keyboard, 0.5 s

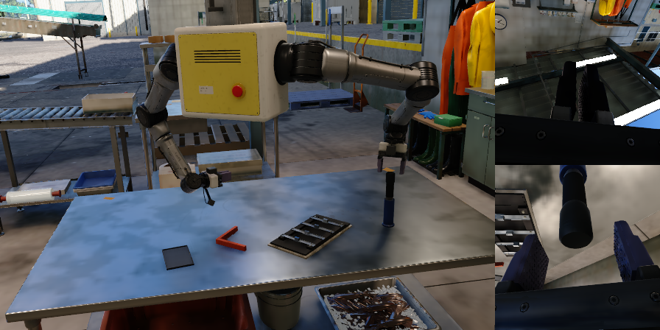R 520 588 1680, -11 97 -22, 89 0 -46, 70. L -120 649 1883, 84 4 55, -55 0 84, 8. Base. Camera 819, -2 31 95, 100 5 0

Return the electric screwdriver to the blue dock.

R> a1 r20
